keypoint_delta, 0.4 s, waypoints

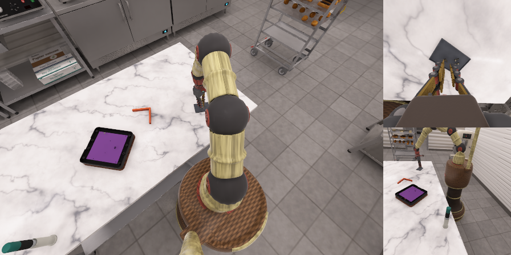R 76 942 701, 13 99 -8, 67 -3 74, 15. Base. Camera 995, 0 88 48, 100 0 0

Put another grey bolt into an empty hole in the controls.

R498502502512498492489503506 B500500500
